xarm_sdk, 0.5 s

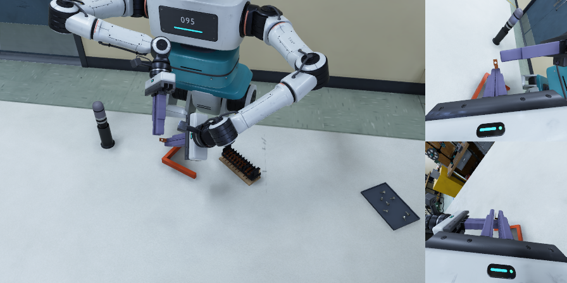R 473 28 158, 75 25 -61, -33 -66 -67, 12. L 466 58 111, -25 -74 -62, -76 -25 60, 0. Base. Camera 1229 467 961, -67 -24 -70, -33 94 0
right.set_servo_cartesian([473.4, 27.7, 157.5, -132.3, -24.6, -50.7])
right.set_gripper_position(79)
left.set_servo_cartesian([465.8, 57.8, 111.2, 136.2, -30.2, -46.2])
left.set_gripper_position(1)
base.move(0.0, 0.0, 0.0)

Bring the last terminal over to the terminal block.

right.set_servo_cartesian([453.8, 22.5, 172.8, -132.3, -24.6, -50.7])
left.set_servo_cartesian([461.4, 101.6, 104.1, 163.9, -38.4, -83.5])
